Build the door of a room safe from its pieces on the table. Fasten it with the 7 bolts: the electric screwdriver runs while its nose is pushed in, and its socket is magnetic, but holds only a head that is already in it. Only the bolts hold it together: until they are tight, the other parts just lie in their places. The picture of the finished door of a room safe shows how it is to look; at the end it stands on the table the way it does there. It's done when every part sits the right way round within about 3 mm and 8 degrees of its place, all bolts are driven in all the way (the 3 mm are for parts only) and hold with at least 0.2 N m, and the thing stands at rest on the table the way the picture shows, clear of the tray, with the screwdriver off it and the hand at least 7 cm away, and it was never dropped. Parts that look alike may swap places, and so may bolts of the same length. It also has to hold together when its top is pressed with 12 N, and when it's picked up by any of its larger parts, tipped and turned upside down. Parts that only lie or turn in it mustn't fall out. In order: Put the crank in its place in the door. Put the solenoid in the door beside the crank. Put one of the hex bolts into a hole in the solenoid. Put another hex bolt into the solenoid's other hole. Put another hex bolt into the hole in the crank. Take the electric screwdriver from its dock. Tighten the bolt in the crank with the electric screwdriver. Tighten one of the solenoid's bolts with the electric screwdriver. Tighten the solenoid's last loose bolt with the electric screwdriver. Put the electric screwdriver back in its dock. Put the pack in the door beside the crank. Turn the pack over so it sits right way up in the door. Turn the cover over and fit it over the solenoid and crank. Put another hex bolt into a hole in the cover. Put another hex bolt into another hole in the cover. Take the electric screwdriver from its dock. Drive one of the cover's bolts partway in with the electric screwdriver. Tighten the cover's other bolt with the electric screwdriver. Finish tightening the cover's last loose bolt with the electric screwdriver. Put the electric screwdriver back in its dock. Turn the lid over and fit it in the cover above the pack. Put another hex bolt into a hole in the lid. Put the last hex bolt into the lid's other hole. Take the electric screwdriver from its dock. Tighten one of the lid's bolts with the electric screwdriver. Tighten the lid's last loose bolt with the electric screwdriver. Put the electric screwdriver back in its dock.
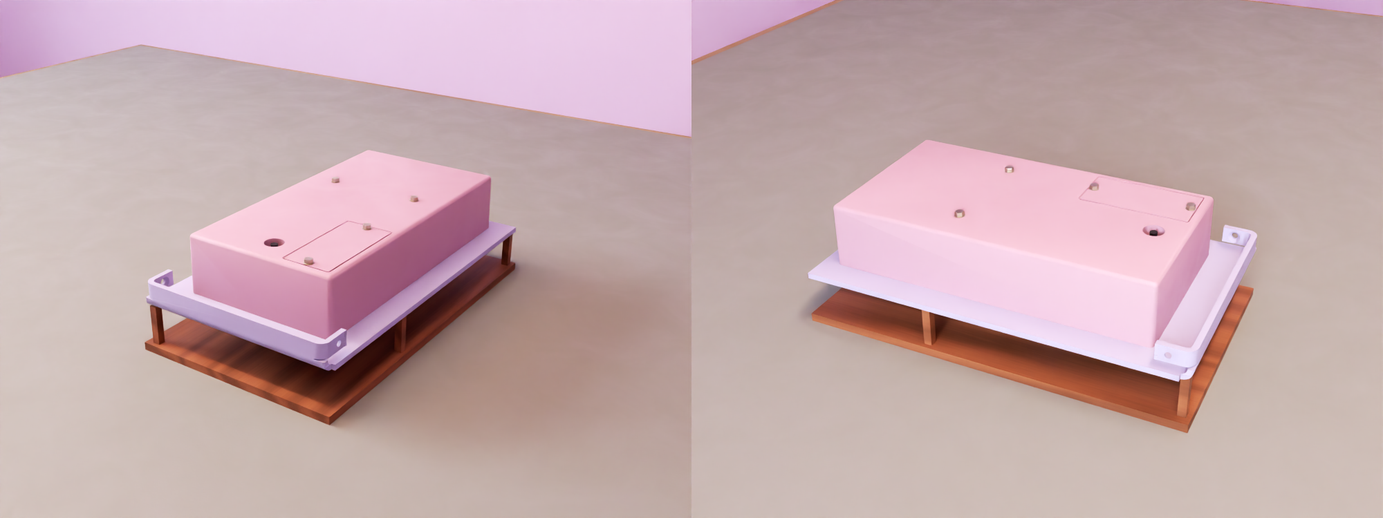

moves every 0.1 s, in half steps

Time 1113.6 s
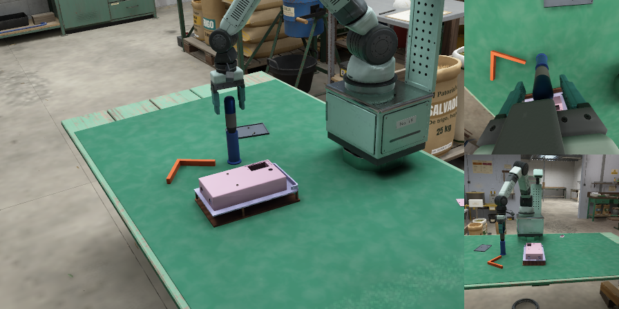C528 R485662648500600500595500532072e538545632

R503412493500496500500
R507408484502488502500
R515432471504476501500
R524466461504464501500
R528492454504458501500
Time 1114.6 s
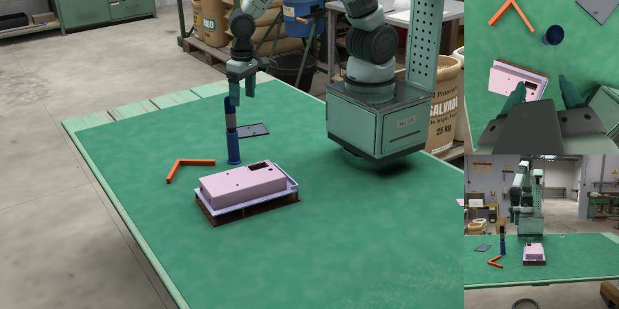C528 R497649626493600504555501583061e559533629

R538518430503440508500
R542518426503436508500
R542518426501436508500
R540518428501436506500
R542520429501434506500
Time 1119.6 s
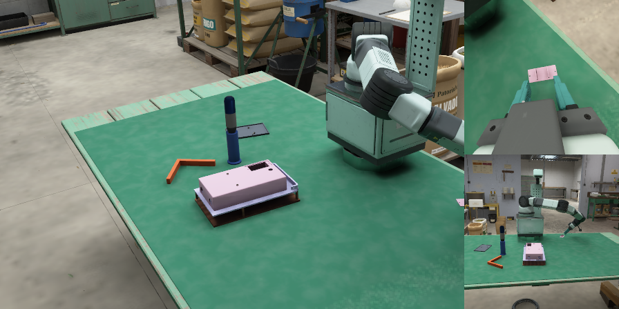C528 R650700558501577564600500498048e584621555

R500500500
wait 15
R500502502
R502510512500498500500
R504520522
R503528526e494520503
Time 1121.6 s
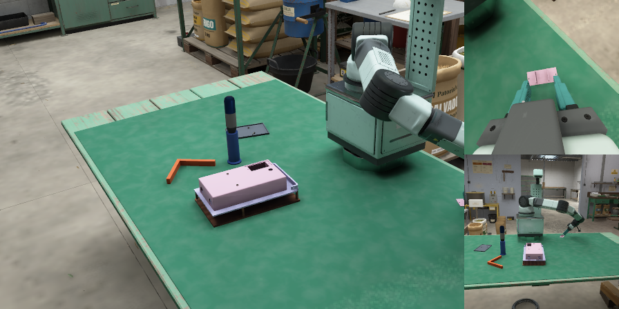C528 R650703560501577564600500498048e584622555

R501528526
R500522520
R501514516
R501506508
R500502502
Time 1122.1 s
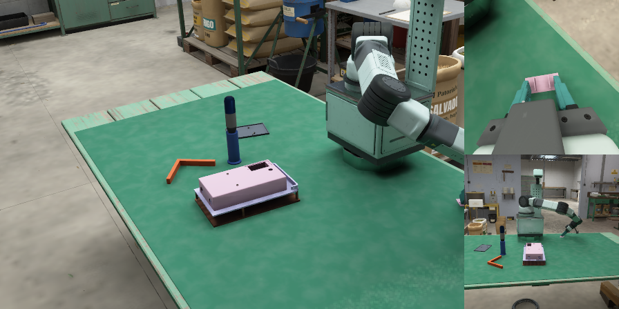C528 R650707565501577564600500498048e583625555

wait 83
R500500500500500500476
hold
hold
hold
hold
hold
hold
hold
hold
hold
hold
hold
hold
hold
hold
hold
hold
hold
hold
hold
hold
hold
hold
hold
hold
hold
hold
hold
hold
hold
hold
hold
hold
hold
hold
hold
hold
hold
hold
hold
hold
hold
hold
hold
hold
hold
hold
hold
hold
hold
hold
hold
hold
hold
hold
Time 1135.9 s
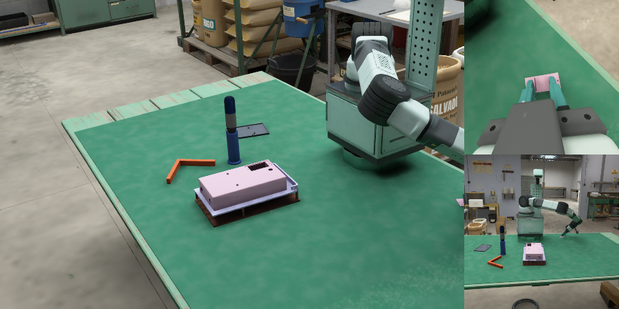C528 R650707565501577564600500498031e583625555

R500488500
R500470500
R500446500
R498426500
R481418495492508501500
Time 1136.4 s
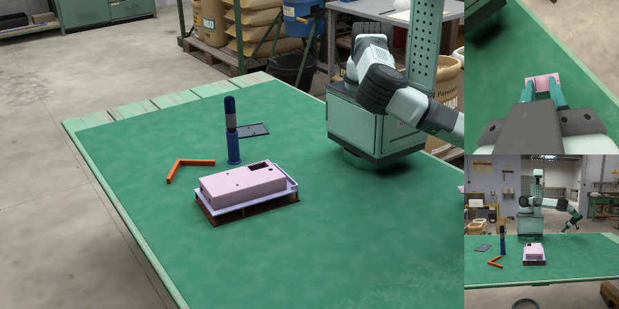C528 R650694565501577563600500498031e581618555

R457420487482520501500e424422520
R431440480474530503500
R412468475470536505500
R402484473467542510500
R397490470464544513500e412418564
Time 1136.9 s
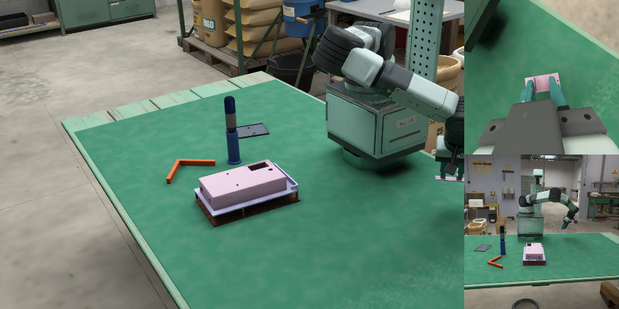C528 R629683559513592538594501466031e556595565

R397492472464542515500
R388492473465544518500
R391494481467544522500e467416565
R390498487468546526500
R387500492469546530500e501424551
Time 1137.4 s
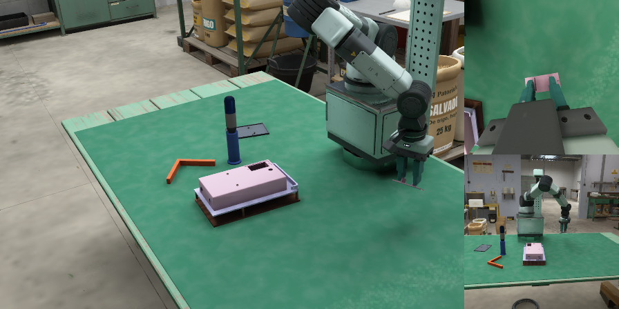C528 R599682553502600503572501430031e544573582

R384498496471546532500
R382496501475546533500
R381494505478546536500e512462522
R380494513480546538500
R380494523485548539500
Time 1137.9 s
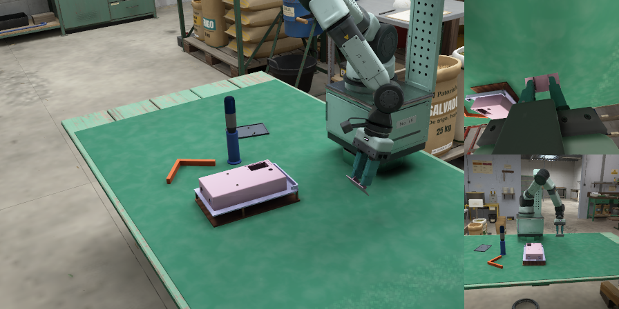C528 R567681555468594488536500407031e546561591

R381496529489548541500
R382498531491546542500
R386498535495544541500e491524483
R391498536499544541500
R395502539501542538500
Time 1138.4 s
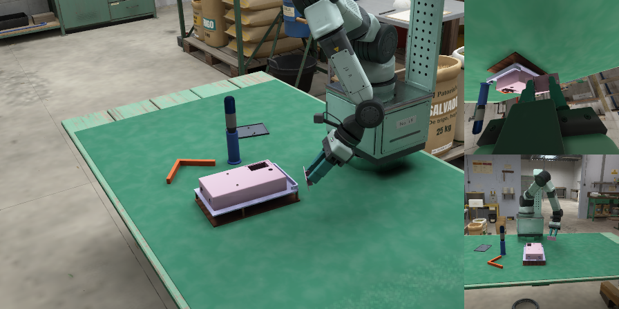C528 R536680564434575504495501400031e545564588

R408504541504536534500
R416504541506534532500
R424502540507532529500
R426500540509530527500e480536491
R432500539508528523500
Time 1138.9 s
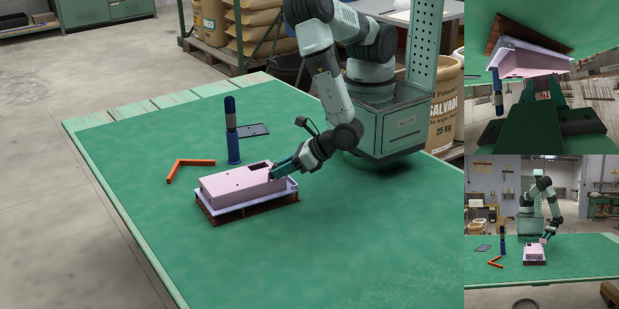C528 R514681575422555530465501406031e542573585

R439500535508526521500
R451500531509522519500
R458504526509518515500
R467508520506514511500
R478514514503508508500
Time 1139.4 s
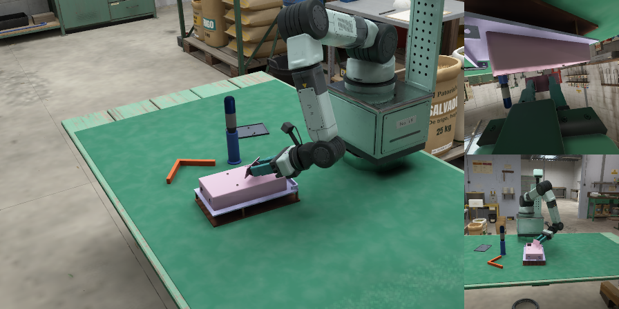C528 R502682582422541547449500414031e538581583

R491522506503504504500
R498518500
hold
hold
hold
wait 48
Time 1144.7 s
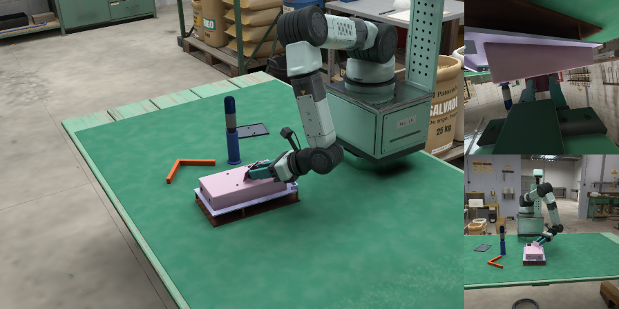C528 R502685583422540548448501415031e537585581

R500500500498500498500
R500502500
R500502500498500498500
hold
hold
R500502500
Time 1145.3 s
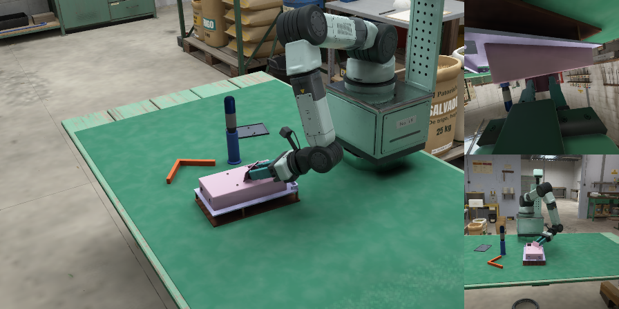C528 R502685583422542547448500415031e537584582

hold
hold
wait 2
R500502500
hold
hold
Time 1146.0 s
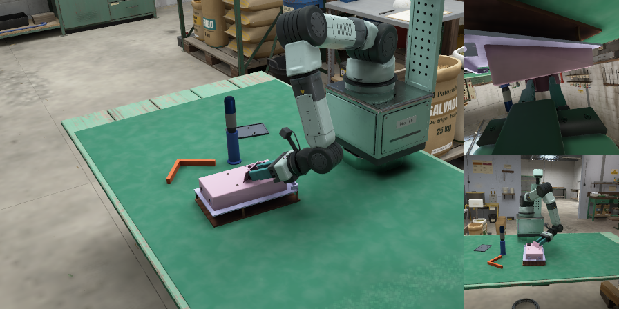C528 R502685583422541547448500415031e537585582

hold
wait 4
Re563482456
hold
hold
R500502502
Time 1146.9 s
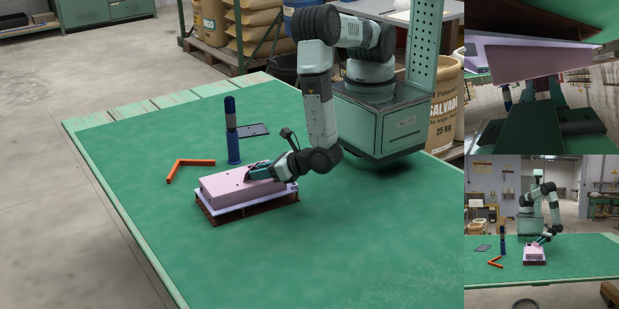C528 R502685583422541547448500415031e545582576

hold
hold
R502502500500500500540
R502502500500500500540
R500500500498500498540
R500500500498500498540
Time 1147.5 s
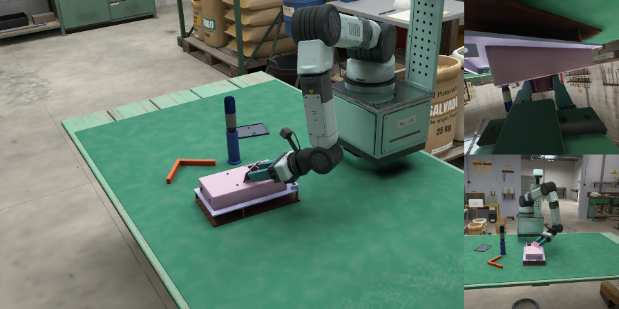C528 R502686583422542547448500414052e545583576

R500500500500500500540
R500500500500500500531
hold
R500500500
hold
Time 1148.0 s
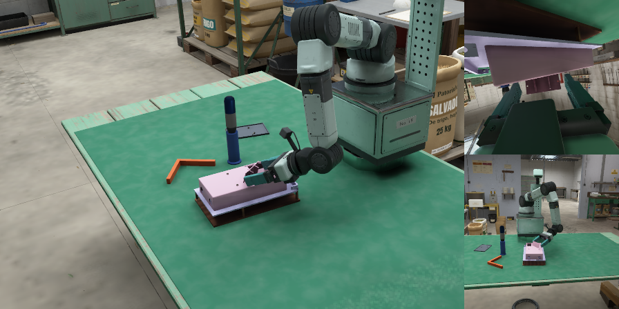C528 R502686583422542547448500414090e545582576

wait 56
R500498500500500498500
R498496500497500494500
R498494500494500489500
R496496503489500482500
R495500505486500476500
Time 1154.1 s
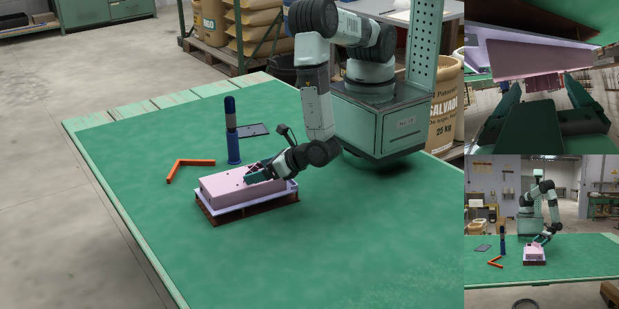C528 R502685583426550545448500414090e543577580

R495504505483500471500
R494504503482500469500
R494502503480500467500
R494502501480500467500
R494504503480500467500
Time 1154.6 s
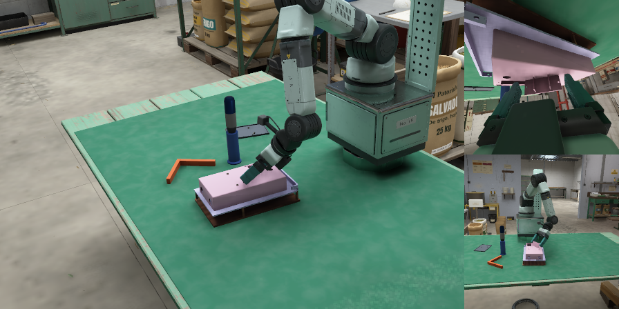C528 R500686584444575534448500414090e536566596

R496504503480500469500
R496502503480500467500
R496500501482500467500e468486571
R498500500482500469500
R496500501480500469500
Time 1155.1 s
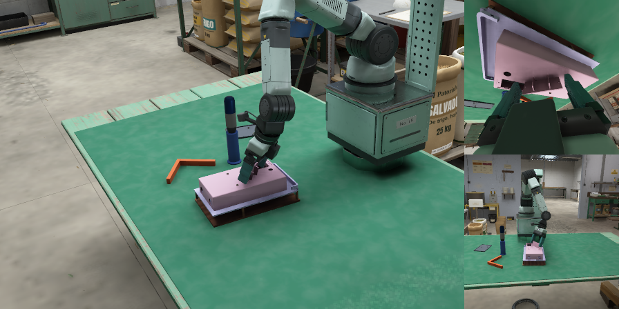C528 R499686584469593519449501414090e529561613

R496500501480500467500
R494500503480500467500
R494500503480500469500
R494498503480500469500
R496498503482500467500
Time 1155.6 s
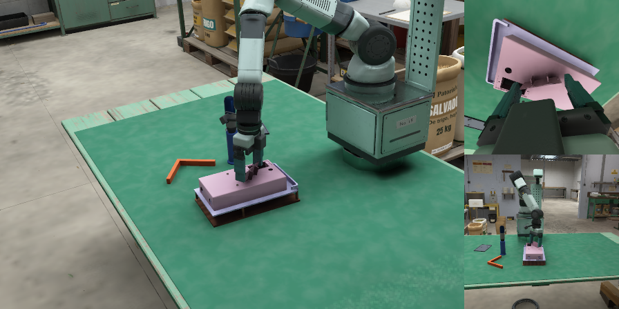C528 R498686585497600502449500414090e519566634

R494498503482500467500
R496498503480500469500
R495498505480500469500
R495498505480500467500
R494498503480500469500
